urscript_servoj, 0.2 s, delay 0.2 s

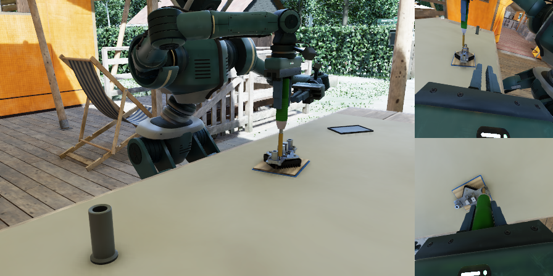R joints 110 32 -99 92 -73 92 58, 480 -130 200, 0 0 -100, 0 -100 0, 32. L joints -4 69 -4 118 -36 61 -81, 344 191 156, 4 -98 -18, -100 -4 0, 11. Torso joints 285. Base. Camera 1005 -1003 379, -65 71 -26, 74 67 -1
servoj([1.9250, 0.5583, -1.7202, 1.6007, -1.2730, 1.5987, 1.0203]) # right
rq_move(182) # right
servoj([-0.0718, 1.2021, -0.0674, 2.0599, -0.6241, 1.0718, -1.4158]) # left
rq_move(230) # left
set_torso([0.285])
set_base([0.000, 0.000, 0.0000])

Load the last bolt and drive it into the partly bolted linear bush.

servoj([1.9220, 0.5648, -1.7208, 1.6087, -1.2780, 1.5926, 1.0220]) # right
rq_move(255) # right
servoj([-0.0730, 1.2024, -0.0665, 2.0603, -0.6240, 1.0716, -1.4162]) # left
set_base([0.000, 0.000, 0.0001])
